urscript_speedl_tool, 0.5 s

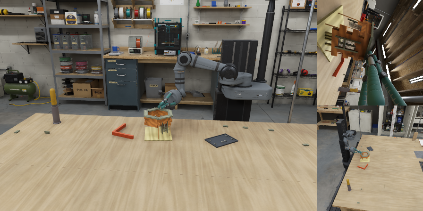R 17 452 1281, -44 -1 -90, 79 -48 -38, 8. Base. Camera 595, 0 33 94, 100 0 0

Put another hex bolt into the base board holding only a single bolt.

speedl(in_tool([0.000, 0.000, 0.000, 0.00, 0.00, 0.00]), a=5)
rq_move(228)
set_base([0.000, 0.000, 0.000])
